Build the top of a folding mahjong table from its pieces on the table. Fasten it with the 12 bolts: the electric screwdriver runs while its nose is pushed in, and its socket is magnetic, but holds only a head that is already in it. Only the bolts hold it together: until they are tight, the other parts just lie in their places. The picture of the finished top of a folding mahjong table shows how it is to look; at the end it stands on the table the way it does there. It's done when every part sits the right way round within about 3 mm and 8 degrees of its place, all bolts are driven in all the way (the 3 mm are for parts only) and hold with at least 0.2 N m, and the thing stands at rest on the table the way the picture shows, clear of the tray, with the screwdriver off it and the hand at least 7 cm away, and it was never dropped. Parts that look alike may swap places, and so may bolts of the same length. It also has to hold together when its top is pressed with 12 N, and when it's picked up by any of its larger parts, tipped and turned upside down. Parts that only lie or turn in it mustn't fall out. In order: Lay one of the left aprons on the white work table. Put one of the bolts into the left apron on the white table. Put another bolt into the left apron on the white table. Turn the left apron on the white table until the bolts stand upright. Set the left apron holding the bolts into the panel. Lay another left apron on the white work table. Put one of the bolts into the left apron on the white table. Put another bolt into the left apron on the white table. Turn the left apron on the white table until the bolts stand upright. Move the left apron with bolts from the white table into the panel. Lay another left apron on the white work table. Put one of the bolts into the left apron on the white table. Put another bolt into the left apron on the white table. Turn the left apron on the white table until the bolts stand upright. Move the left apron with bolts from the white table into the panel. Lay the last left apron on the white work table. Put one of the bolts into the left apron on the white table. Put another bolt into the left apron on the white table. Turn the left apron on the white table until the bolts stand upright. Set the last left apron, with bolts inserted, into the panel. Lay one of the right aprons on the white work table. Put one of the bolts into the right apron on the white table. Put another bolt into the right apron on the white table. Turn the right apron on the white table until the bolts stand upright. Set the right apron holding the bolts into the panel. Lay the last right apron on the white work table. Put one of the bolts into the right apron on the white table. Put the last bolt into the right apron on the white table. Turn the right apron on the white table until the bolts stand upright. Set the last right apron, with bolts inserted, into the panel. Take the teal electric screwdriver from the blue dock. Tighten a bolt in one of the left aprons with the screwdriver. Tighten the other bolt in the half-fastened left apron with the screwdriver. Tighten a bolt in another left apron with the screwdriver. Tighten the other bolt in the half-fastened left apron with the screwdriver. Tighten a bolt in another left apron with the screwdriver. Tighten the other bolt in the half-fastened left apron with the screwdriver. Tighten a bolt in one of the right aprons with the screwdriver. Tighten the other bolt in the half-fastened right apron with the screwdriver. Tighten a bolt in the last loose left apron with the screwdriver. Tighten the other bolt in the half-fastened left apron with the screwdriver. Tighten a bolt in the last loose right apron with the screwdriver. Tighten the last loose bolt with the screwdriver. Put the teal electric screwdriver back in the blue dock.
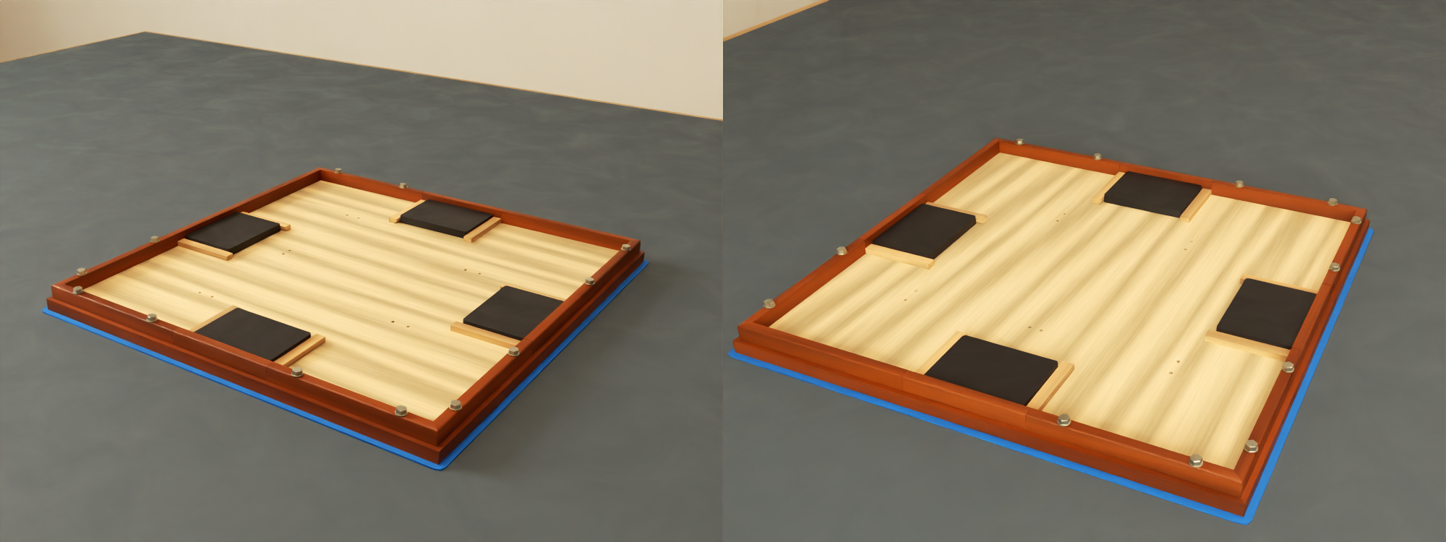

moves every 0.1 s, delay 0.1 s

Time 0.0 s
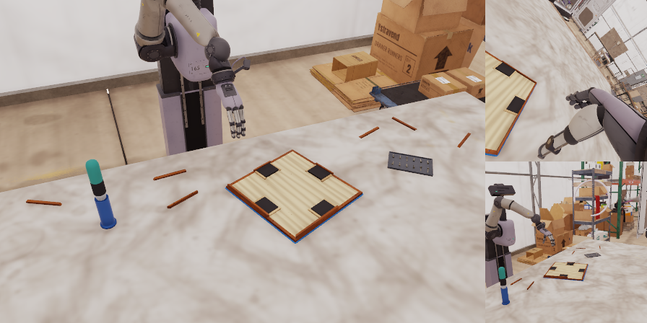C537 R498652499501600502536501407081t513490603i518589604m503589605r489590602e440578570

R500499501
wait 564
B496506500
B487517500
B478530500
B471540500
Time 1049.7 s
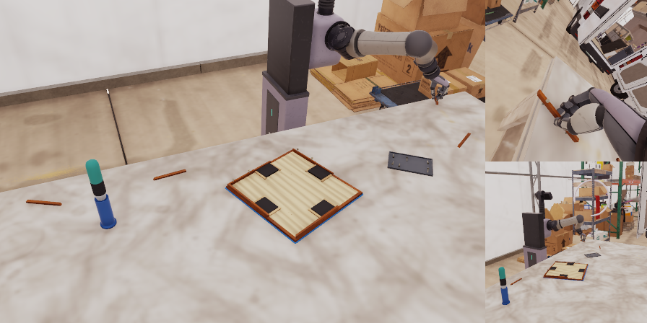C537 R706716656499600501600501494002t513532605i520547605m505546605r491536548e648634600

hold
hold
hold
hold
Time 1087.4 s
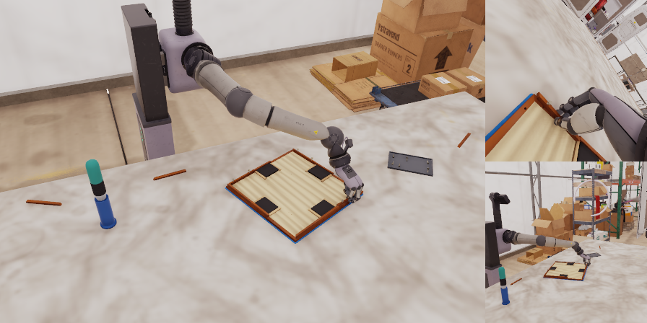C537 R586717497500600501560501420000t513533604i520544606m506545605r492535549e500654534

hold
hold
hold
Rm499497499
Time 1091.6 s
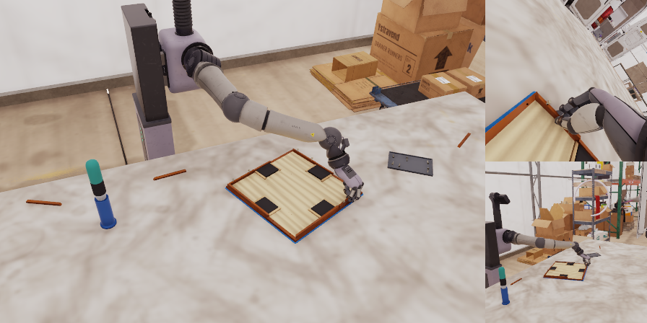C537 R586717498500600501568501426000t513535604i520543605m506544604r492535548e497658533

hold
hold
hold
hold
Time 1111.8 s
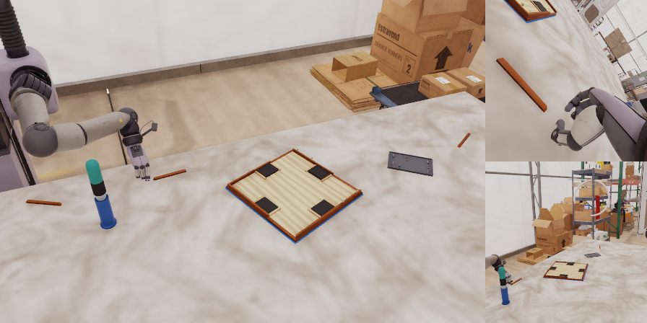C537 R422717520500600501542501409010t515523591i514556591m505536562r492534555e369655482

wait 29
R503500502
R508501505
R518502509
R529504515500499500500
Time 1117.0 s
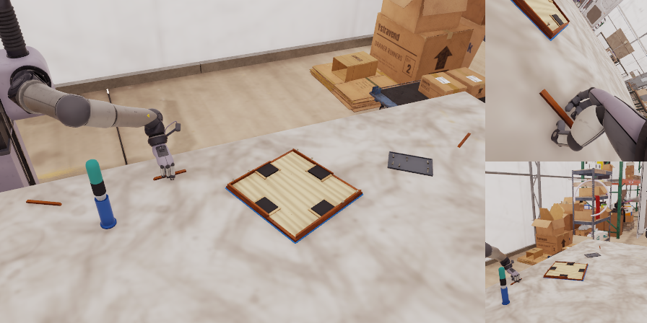C537 R440723528500600501542501409010t514523591i514556591m505536562r492534555e388642499

Rt501505498i501494498m500500497
Rr500500498
Rt500503499m500500497r500500498
Rt500503499i500497500r500500498
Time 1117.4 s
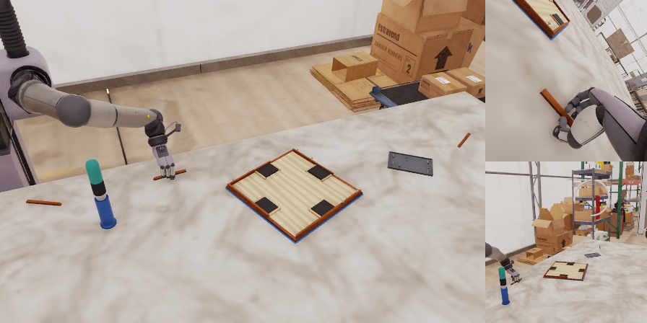C537 R440724528500600501542501409002t515529589i515551589m505536559r492534553e388642499

R499501501m500500497r500500498
R499502501t501503500i501496500r500500498
Rt500502500m500500497r500500498
Rt500501500i500497500r500500498
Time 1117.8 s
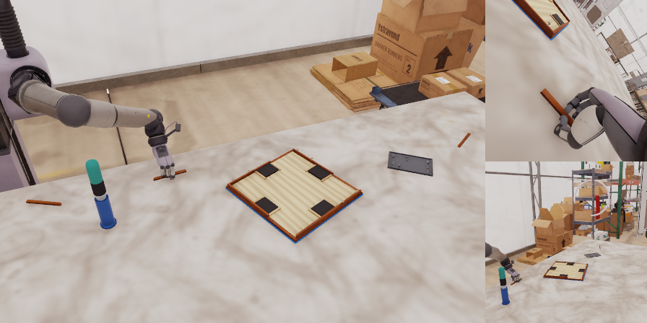C537 R440724528500600501542501409000t515531589i516550590m505537556r492534550e388642499

Ri500498500m500501498r500501498
Rt500502500i500497500m500501500
R499502501t501504499i501495499m500501500r500501499
Rm500500499r500501499
Rm500500499
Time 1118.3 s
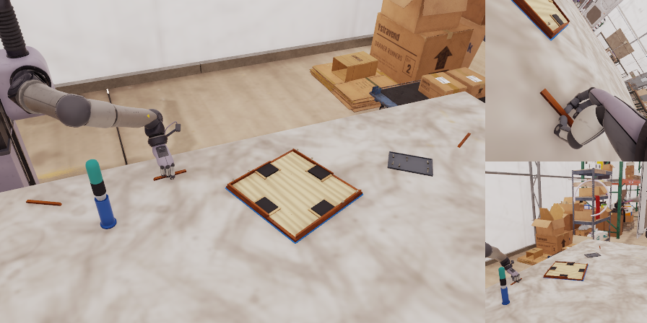C537 R440724528500600501542501409000t515531589i515550590m505538554r492535548e388642499

Rt500504498r500501499
hold
hold
hold
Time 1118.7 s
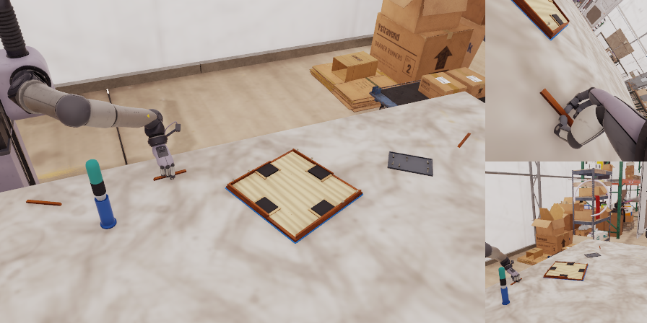C537 R440724528500600501542501409000t515531589i516550590m505537553r492536547e388642499

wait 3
R499501501
R499498501
R499494501
R499489501i501494498
R499486501t501505498
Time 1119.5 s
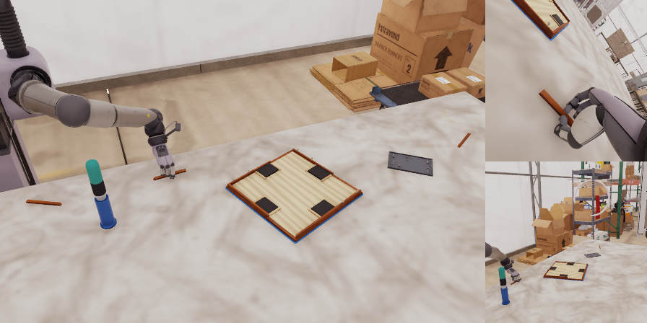C537 R440723528499600501542502409000t515531589i516549591m505537553r492536547e388642499

R500486501
R500490501t501506498
R500493500
hold
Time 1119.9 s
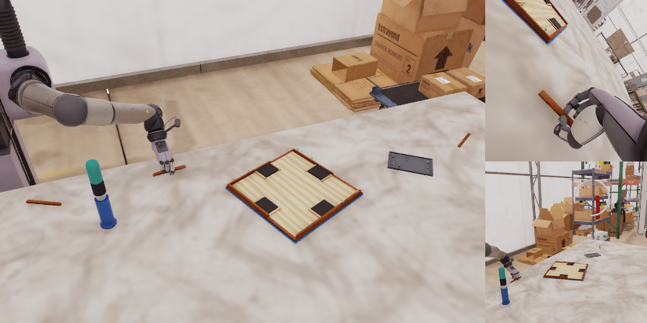C537 R440719529499600501542502409000t515530590i516549591m505537553r492536547e387640498

hold
R499499501
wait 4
R499498500
R499493500
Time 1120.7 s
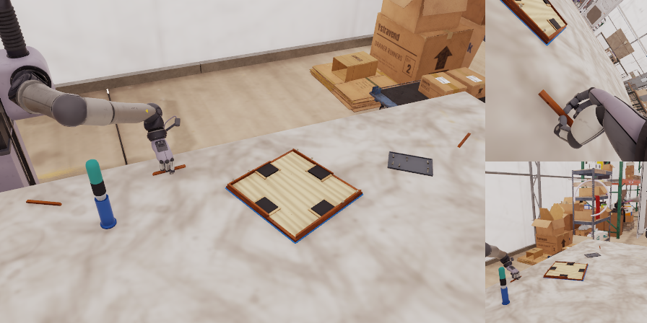C537 R440718528499600501542502409000t515531590i516549591m505537553r492536547e387640498

R499485501
R499472501
R500463501
R500461501
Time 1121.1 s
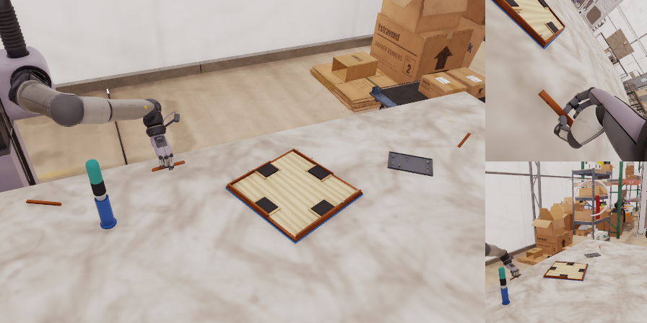C537 R440712529499600502542502409000t515531590i516549591m505537553r492536547e385639497

R499465501
R499474501
R499483501
R500491500
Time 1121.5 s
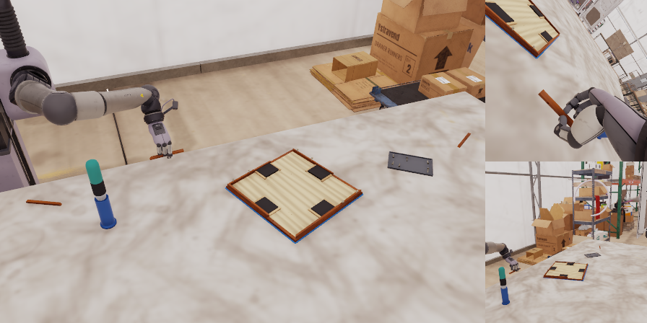C537 R440701529499600502542502409000t515531590i516549591m505537553r492536547e382637494

hold
hold
hold
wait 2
B502500500
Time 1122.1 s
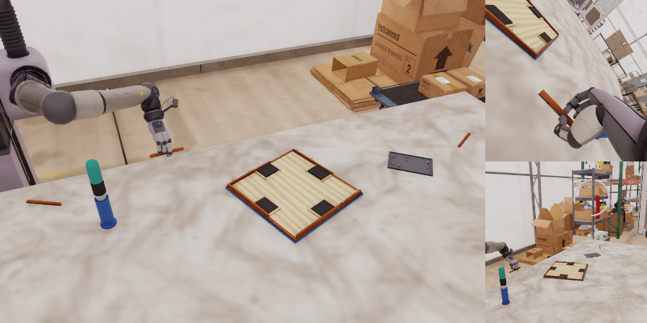C537 R440700528499600501542502409000t515531590i516549591m505537553r492536547e382636494

R499499501 B505500500
B510500500
B514500500
B519500500
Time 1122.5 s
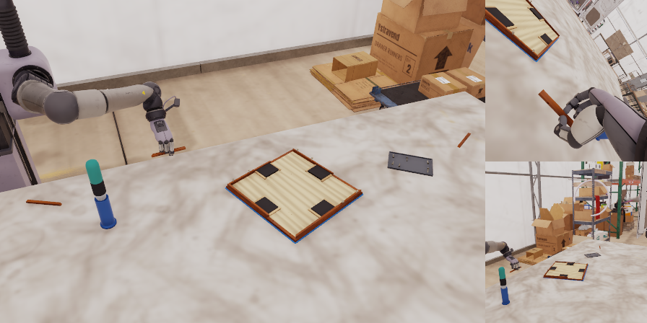C537 R442699529499600502542502409000t515531590i516549591m505537553r492536547e384636495

B523500500
B528500500
B532500500
B536499500
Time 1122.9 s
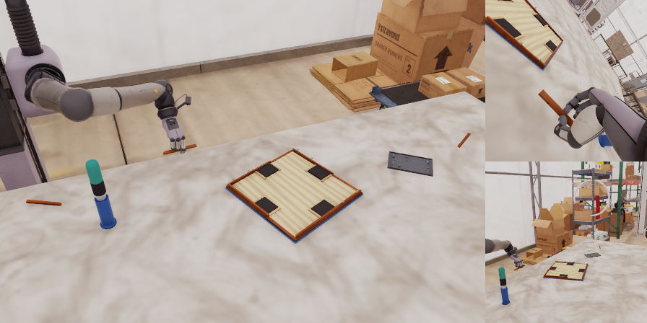C537 R454700534499600502542502409000t515531590i516549591m505537553r492536547e396636500

B539499500
B543500500
B547500500
B551500500
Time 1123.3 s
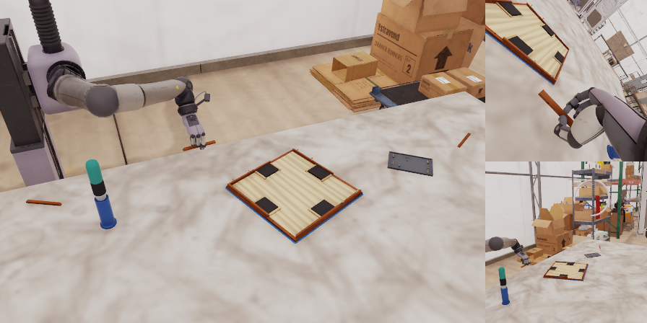C537 R470700540499600502542502409000t515531590i516549591m505537553r492536547e412636506

B554500500
B558500500
B561499500
B563499500
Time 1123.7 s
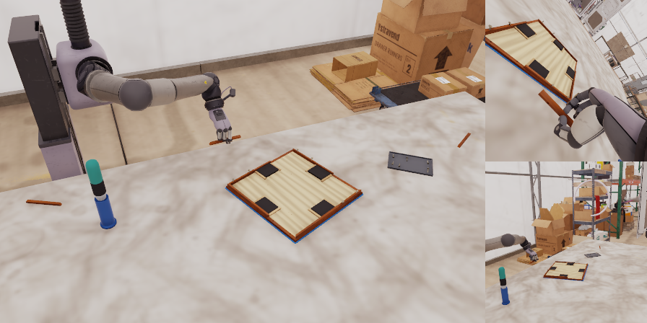C537 R493700549499600501542502409000t515531590i516549591m505537553r492536547e435636515

B565500501
B568500501
B570500500
B572499500
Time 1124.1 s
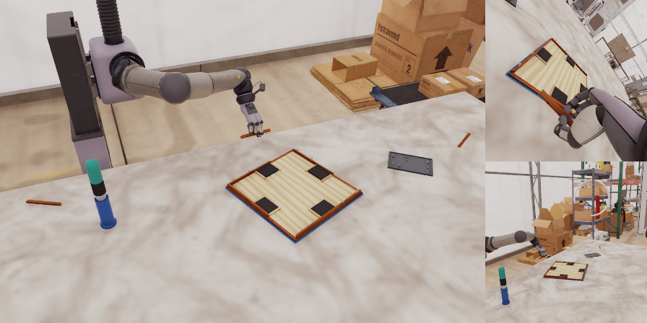C537 R516699558499600501542502409000t515531590i516549591m505537553r492536547e454636522

Rt501505498 B574499500
B575499500
B576500500
B577500500
